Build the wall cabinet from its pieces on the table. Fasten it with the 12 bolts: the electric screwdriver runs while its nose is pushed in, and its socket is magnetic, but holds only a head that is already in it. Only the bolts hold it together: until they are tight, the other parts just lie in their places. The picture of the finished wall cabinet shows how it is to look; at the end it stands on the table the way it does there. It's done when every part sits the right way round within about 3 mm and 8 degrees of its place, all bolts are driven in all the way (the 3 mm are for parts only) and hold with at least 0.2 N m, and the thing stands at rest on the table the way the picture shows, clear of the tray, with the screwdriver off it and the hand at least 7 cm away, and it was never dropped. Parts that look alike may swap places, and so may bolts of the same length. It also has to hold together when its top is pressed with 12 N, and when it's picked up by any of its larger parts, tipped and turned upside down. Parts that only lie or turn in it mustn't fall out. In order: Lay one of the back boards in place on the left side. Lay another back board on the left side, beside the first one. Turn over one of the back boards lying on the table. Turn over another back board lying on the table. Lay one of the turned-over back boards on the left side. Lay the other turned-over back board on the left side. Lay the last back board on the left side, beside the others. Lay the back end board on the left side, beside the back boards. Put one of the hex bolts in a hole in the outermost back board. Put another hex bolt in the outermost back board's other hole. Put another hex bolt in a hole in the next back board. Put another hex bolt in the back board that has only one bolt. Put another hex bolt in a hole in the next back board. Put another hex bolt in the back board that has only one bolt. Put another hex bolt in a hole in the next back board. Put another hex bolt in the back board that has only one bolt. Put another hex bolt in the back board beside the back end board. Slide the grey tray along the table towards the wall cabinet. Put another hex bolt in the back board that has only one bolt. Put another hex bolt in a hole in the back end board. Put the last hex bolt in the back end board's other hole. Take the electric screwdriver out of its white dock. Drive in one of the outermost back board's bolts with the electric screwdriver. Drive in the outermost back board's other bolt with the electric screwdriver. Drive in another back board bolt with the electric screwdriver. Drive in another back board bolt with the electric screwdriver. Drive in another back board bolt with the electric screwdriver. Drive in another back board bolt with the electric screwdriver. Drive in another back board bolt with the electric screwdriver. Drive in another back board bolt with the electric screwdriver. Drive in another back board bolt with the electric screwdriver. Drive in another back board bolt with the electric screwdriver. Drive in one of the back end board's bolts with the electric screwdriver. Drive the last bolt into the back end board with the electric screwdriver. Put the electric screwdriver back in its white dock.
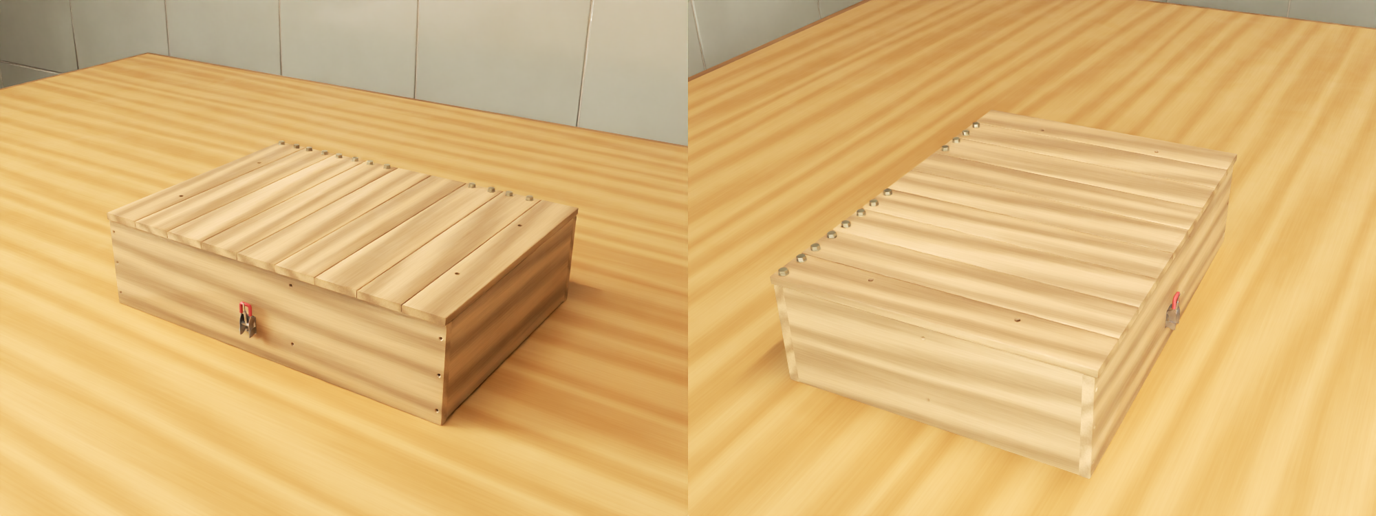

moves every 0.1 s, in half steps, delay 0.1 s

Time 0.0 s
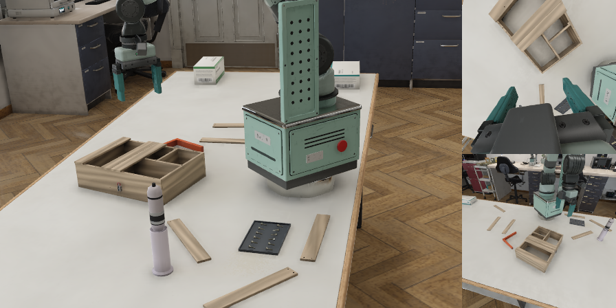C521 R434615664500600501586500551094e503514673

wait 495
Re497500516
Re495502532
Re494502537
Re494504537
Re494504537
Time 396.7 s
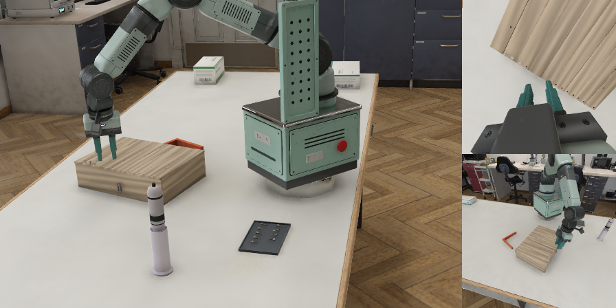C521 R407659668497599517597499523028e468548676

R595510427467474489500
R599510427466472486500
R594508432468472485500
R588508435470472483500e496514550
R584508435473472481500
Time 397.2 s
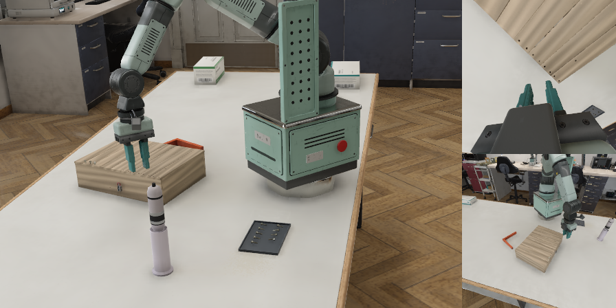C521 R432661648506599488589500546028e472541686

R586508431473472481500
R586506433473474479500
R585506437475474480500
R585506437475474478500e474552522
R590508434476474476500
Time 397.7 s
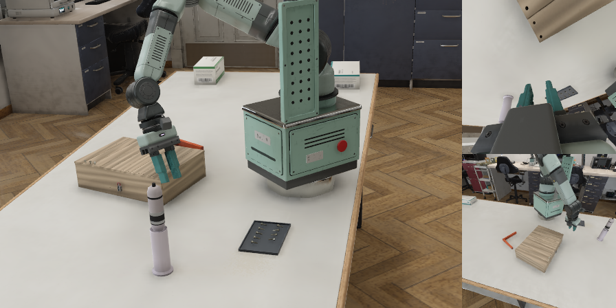C521 R453663633526592471576499565028e469549694

R585508437478474476500
R585506437480474474500
R584508433482472473500e467580480
R580512434482472473500
R577510438484474473500
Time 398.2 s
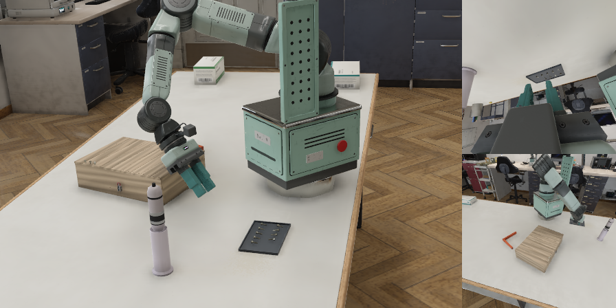C521 R478665613556575464555499584028e461566693

R579508440484474471500
R579514438486474471500
R575524437488478474500
R561536447491482480500
R538546464494488487500
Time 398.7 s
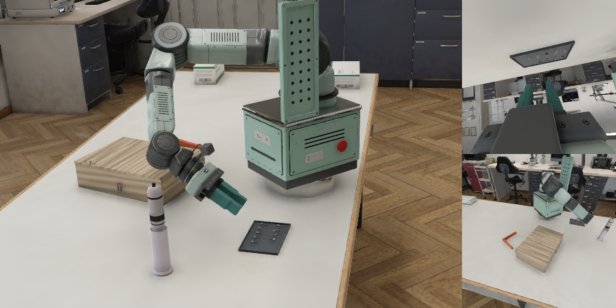C521 R499669597580553471534500594028e455588679

R517548481499494492500e503560472
R505542493
R500532498500500500500
R500520500
R500510500
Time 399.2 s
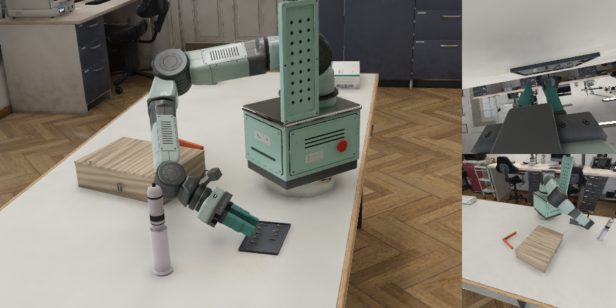C521 R504679592585547476528499596028e456602671

hold
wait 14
R500500500500500500485
R500502500
R498506498
R498512498500498500500
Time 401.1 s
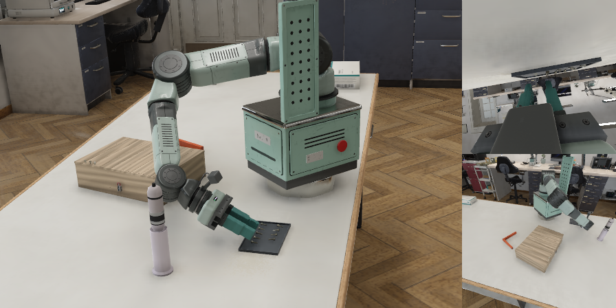C521 R504681592585547475528500596020e456603671

R500514500
R500516500500498500500
R500514500
R500510500
R500506500
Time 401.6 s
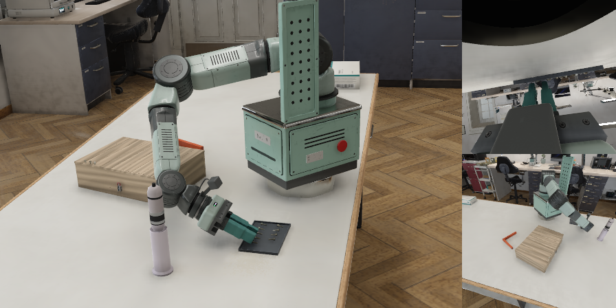C521 R504684592585547477527500596013e456606669

R500504498
hold
R500500500
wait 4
R500500500500500500487
hold
hold
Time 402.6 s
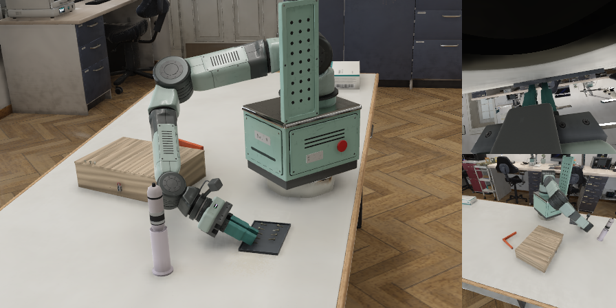C521 R504685591585547476527500596013e457606669

hold
hold
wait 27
R500498500
R498496500
R498490500
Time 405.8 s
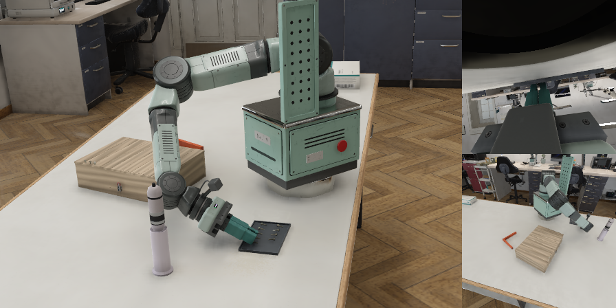C521 R504685592585547477527500596006e457606669

R498484500
R498474502
R493464505502502502500
R477458516503506509500
R459458528504512513500
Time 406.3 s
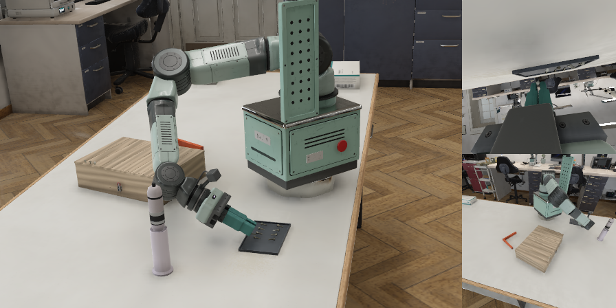C521 R502679592584549476528500596006e456601670

R446466542507516517500e498432559
R439476553509520522500
R431482562512524524500
R424484571514526527500
R424484569516526527500
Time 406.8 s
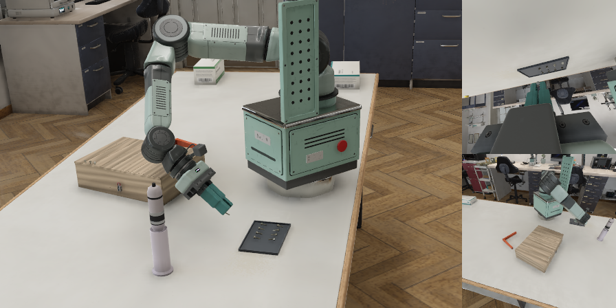C521 R487671605568566467545499589006e456582685

R423486564518526527500
R423488560518526525500e528426527
R425490559516526523500
R421490562518526523500
R416490565522526524500
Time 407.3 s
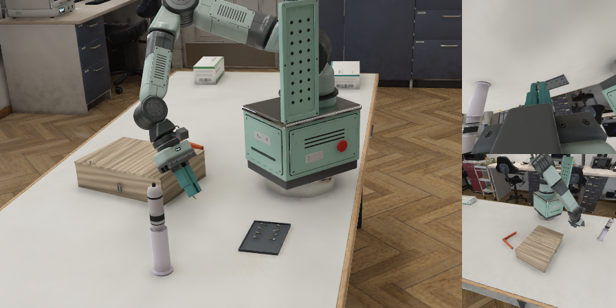C521 R466668622542584465566499576006e463561695

R412490567525526522500
R414490565525526520500
R421486562525526520500e521458481
R423484560523526518500
R423486560526526516500
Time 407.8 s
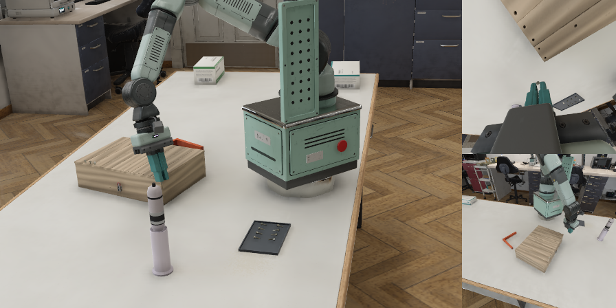C521 R444665640517596478582499557006e470547692

R423490562528526515500
R417488563530526515500
R417484563528526513500
R417482563530526513500
R421486560529524511500
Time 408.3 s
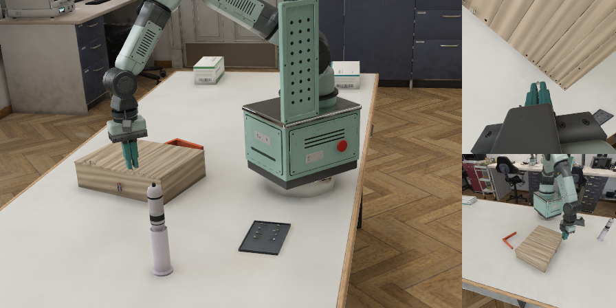C521 R422661657502600500594498535006e472542682

R419490560529524509500
R415492563531526507500
R426496557528524505500
R439500551524520504500
R459504538518514503500
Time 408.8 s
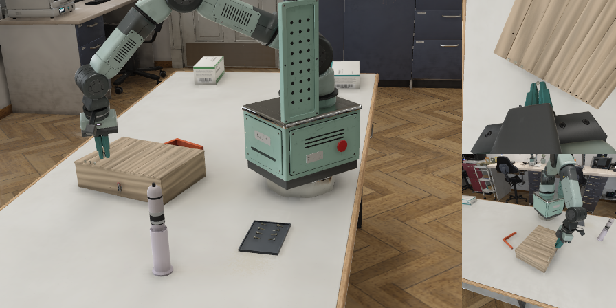C521 R402658672498597526599498513006e467550672

R476508520510508502500
R489510508
R497508504502500500500
hold
hold
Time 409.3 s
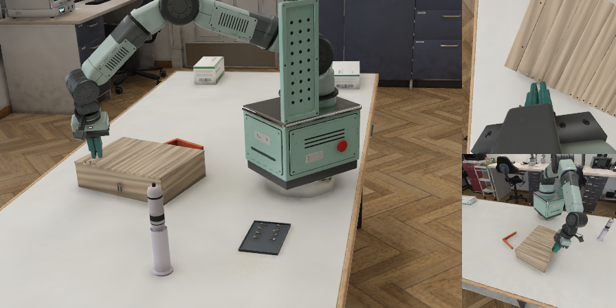C521 R397660676499595532600499508006e464557670

R500502500
hold
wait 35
R500504500
R500510498e497506506
R500520498500500502500
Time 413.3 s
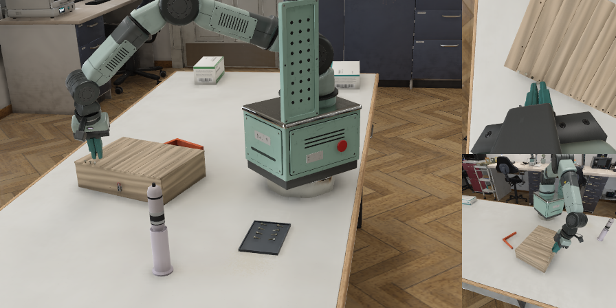C521 R397660676499595532600499508006e463558670

R500526500
R500524500
R502518498
hold
hold
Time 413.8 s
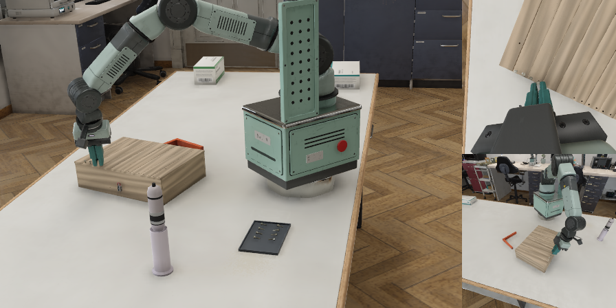C521 R397666676498595532600500508006e462561670

hold
R500500500
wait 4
R500502502502500502500
R500504502
hold
hold
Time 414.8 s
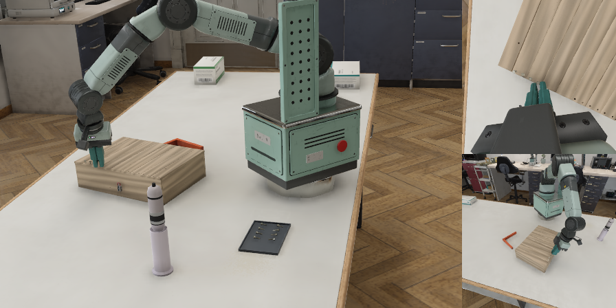C521 R398667676497594533600501508006e462561670

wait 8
R500502500
R500504500
R500506500
hold
R500504500
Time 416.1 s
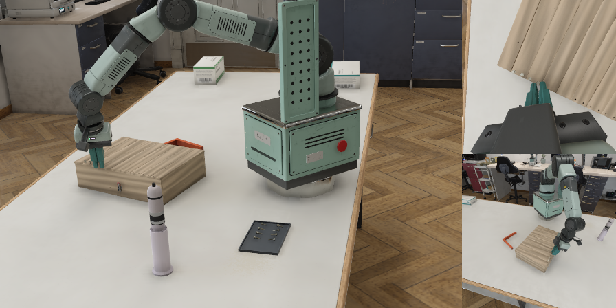C521 R398668676497594533600500508006e462561669

R500504500
hold
hold
hold
hold
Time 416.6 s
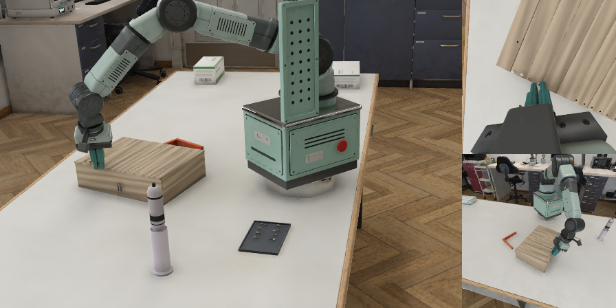C521 R398668676497594533600500508006e462562669

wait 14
R500500500500500500514
R500500500500500500504
hold
hold
hold
R500498500
R500496500
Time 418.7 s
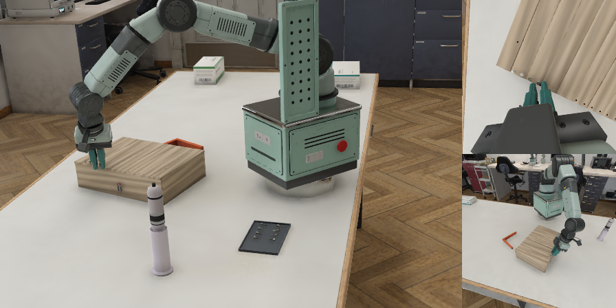C521 R398668676497594533600500508010e462562669

R500492500
R502486500
R504474499498500500500
R510468491496498499518
R524468480490492498500
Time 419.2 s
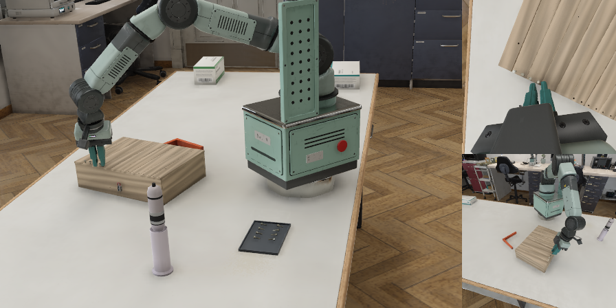C521 R398665676497595532600500508010e463559670

R542476466484486497500
R562486454478482496500
R579498440473478493500
R586502435469474493500
R588504433469474491500e520466548
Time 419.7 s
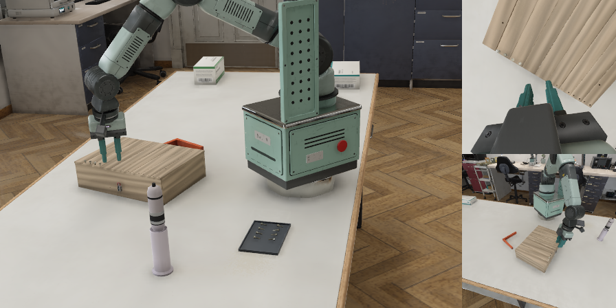C521 R411660666496599516598500521028e470546674

R590504434467474489500
R590506434468474487500
R583504439470474487500
R581504438472474485500
R581506438472476483500
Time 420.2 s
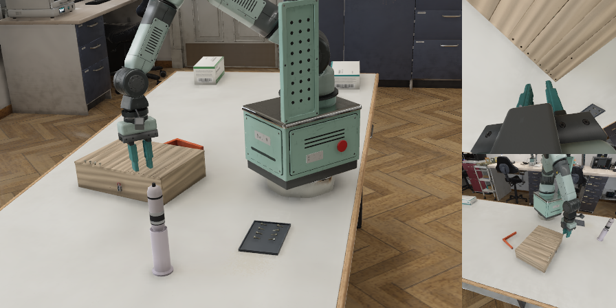C521 R435661648505599488590500544028e474540686

R585508437473474481500
R590508436471474479500
R590506436473474479500e477548539
R590506436473474477500
R585508437476474476500
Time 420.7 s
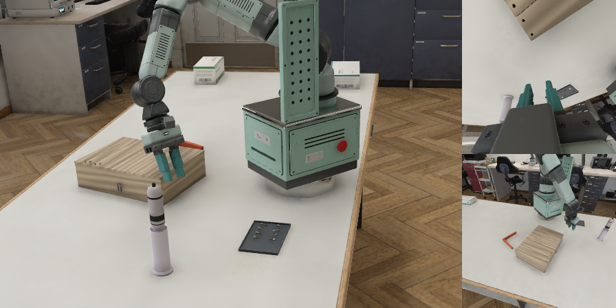C521 R457663631526591468577500564028e470547695

R585510439476474474500
R583510439478472474500
R583508439478472474500
R583506439480474472500
R585508439483474471500
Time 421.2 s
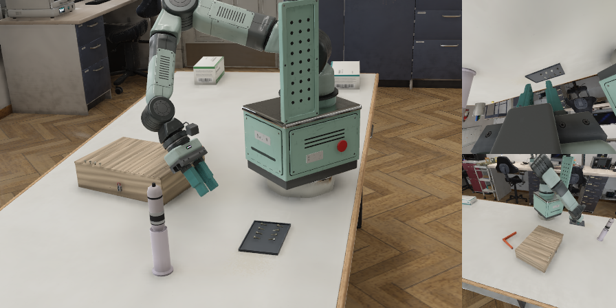C521 R480665615555574461558500581028e462565696

R585512441484474471500e475592457
R574516447486478475500
R564522454489480478500
R549532463493484483500
R536542476494490487500
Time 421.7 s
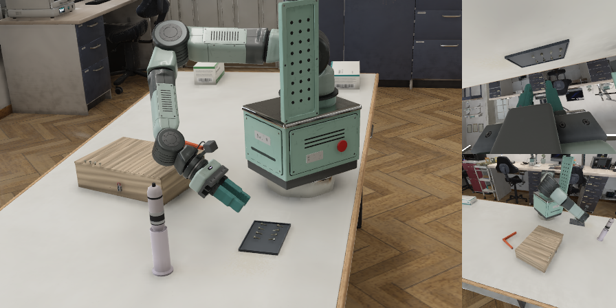C521 R500668600578553467539500592028e456588684

R520548489497496493500
R509544497498498498500
R504532499
R502520500
R500508500
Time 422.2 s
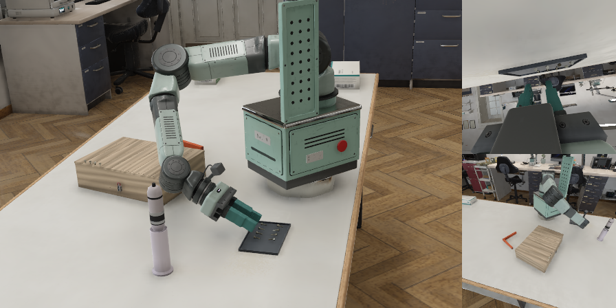C521 R506679597583547470534500594028e455601678

hold
hold
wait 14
R500502500500500500485
R500506500e502510502
R500512500
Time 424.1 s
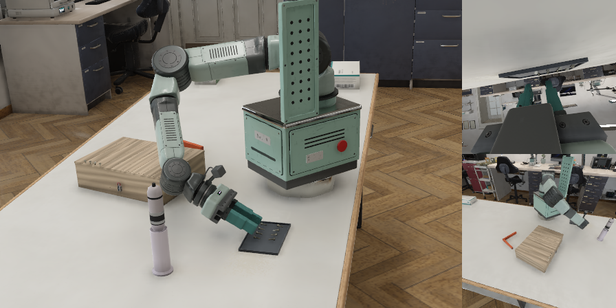C521 R506680597583547470534500594028e455601678

R500516500
R500518500500498500500
R498516500
R498514500
R500510500
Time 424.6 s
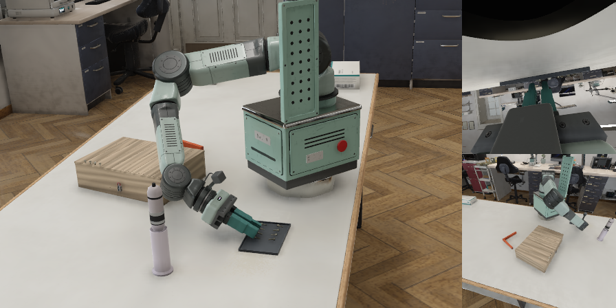C521 R506684597583547471533500594013e456605677

R502506500
hold
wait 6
R500500500500500500487
hold
hold
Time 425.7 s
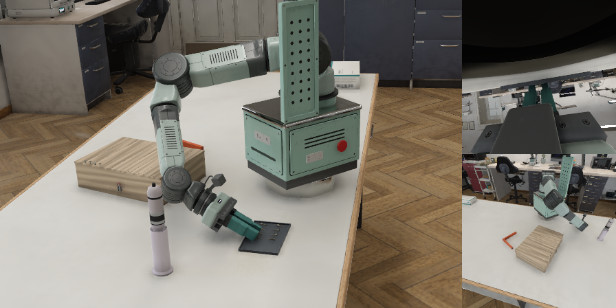C521 R506686597583547470533500594013e456606677

hold
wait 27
R500498500
R500496502
R500490500
R498484500
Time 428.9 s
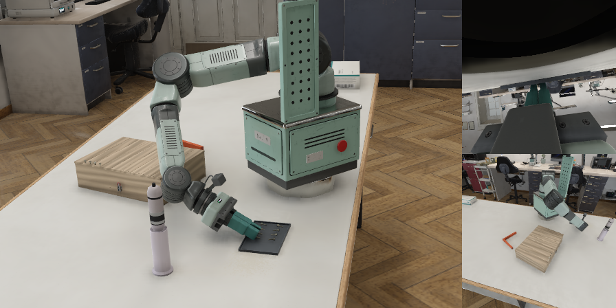C521 R506685597583547471533500594006e456605677

R496474501502502502500
R491464505501504504500
R479458515503508509500
R465462529506512513500
R447466540511518520500e506420552
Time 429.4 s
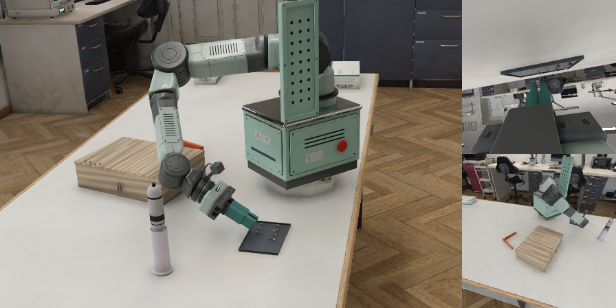C521 R503678598580550468536500593006e455597680

R431468549514524527500
R422474556517528529500
R421482560519530532500
R422486558521530530500
R420488558524528528500
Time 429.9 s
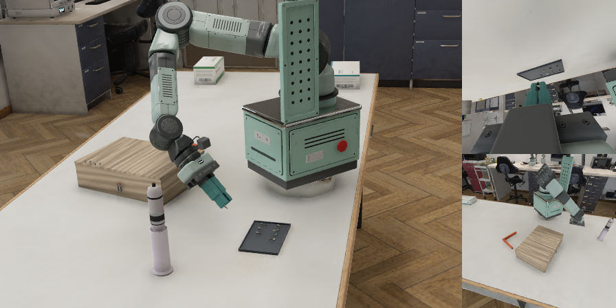C521 R486670611558572461556500583006e459572693

R422486556524528526500
R421484560526530527500
R419484560528530525500
R417484561531530523500e539428462
R421486560531528521500
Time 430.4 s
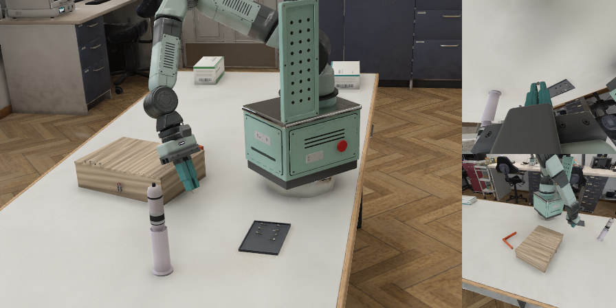C521 R467667626530589467575499566006e469547690

R425486561531528519500
R421484562531528519500
R414482565534530518500
R417486563536530514500e512490441
R419490562537530512500
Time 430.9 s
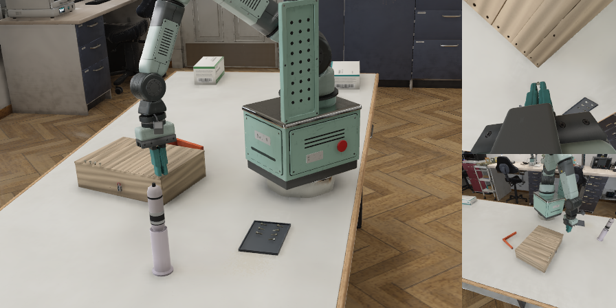C521 R443662644505600492591499541006e476536677

R421492560537528512500
R423492558535528510500
R433496552529524507500
R444502545526520504500
R460506534520514501500
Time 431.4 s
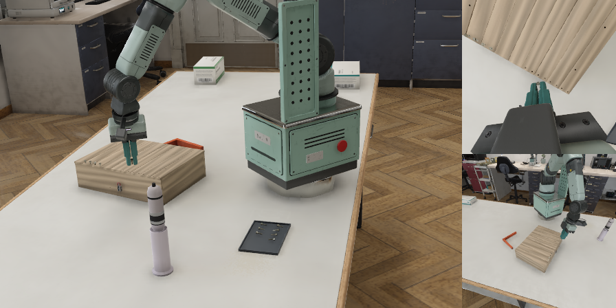C521 R422660660498598522599499515006e475540663

R476506520512508502500
R488508510506504501500
R495508503
hold
hold
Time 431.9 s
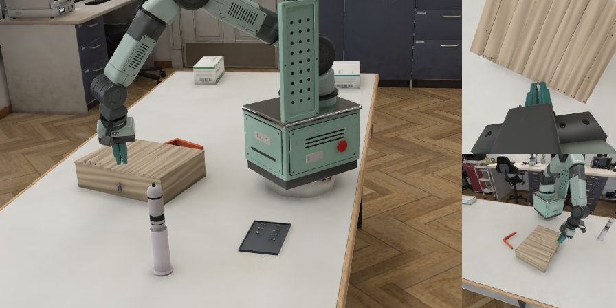C521 R416661665499595532600499507006e471546660

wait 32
R500502500
R500504500
R500508502500500502500
R500518500
R500524500500500502500
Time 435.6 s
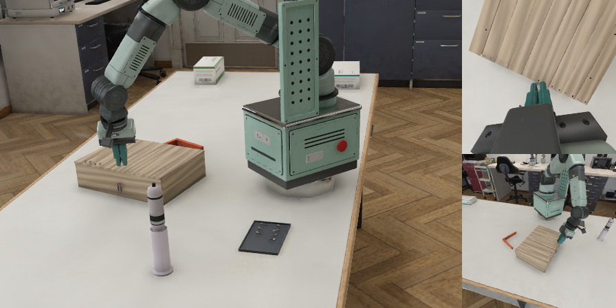C521 R416662665498595532600500507006e471547660

R498520500
R500512502
R500506500
hold
hold
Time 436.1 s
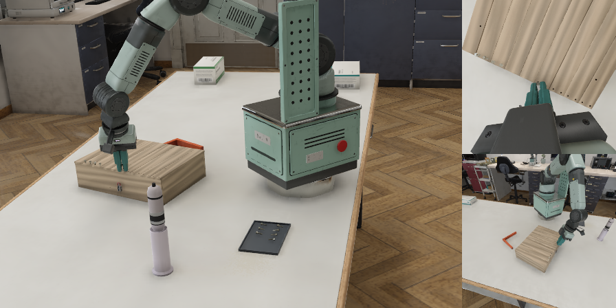C521 R416666665497595532600500507006e470549659

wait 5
R500502500500500502500
R498504500
R498506500
R498506500
R500504502
